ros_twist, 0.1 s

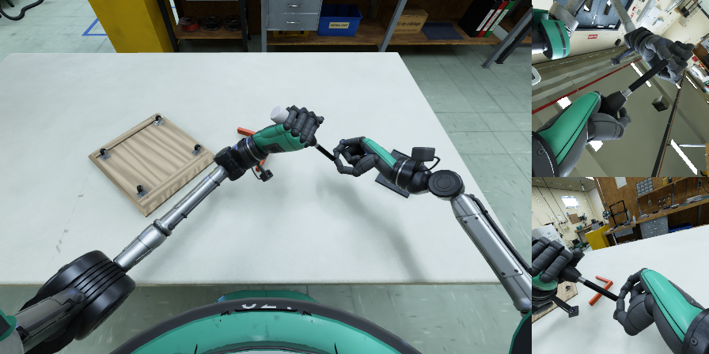R 440 -160 124, 8 83 -55, 100 -5 8, 0, tips 18 41 105, 19 54 107, 7 45 63, -10 43 56, -22 42 51. L 485 -98 252, 71 -56 42, 71 60 -38, 0, tips 35 -64 102, 20 -37 68, 5 -36 68, -10 -32 63, -22 -31 61. Base. Head 0 52. Camera 111 0 562, 54 0 -84, 0 -100 0

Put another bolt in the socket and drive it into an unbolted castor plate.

right_twist: {linear: {x: 0.000, y: 0.000, z: 0.000}, angular: {x: 0.00, y: 0.00, z: 0.00}}
right_gripper: {position: 0.000}
right_thumb: {thumb_x: 0.000, thumb_y: 0.000, thumb_z: 0.000}
right_index: {index_x: 0.000, index_y: 0.000, index_z: 0.000}
right_middle: {middle_x: 0.000, middle_y: 0.000, middle_z: 0.000}
right_ring: {ring_x: 0.000, ring_y: 0.000, ring_z: 0.000}
right_little: {little_x: 0.000, little_y: 0.000, little_z: 0.000}
left_twist: {linear: {x: 0.024, y: 0.021, z: -0.024}, angular: {x: 0.02, y: 0.53, z: 0.51}}
left_gripper: {position: 0.000}
left_thumb: {thumb_x: 0.000, thumb_y: 0.000, thumb_z: 0.000}
left_index: {index_x: 0.000, index_y: 0.000, index_z: 0.000}
left_middle: {middle_x: 0.000, middle_y: 0.000, middle_z: 0.000}
left_ring: {ring_x: 0.000, ring_y: 0.000, ring_z: 0.000}
left_little: {little_x: 0.000, little_y: 0.000, little_z: 0.000}
cmd_vel: {linear: {x: 0.000, y: 0.000}, angular: {z: 0.00}}
head: {pan: 0.00, tilt: 0.00}
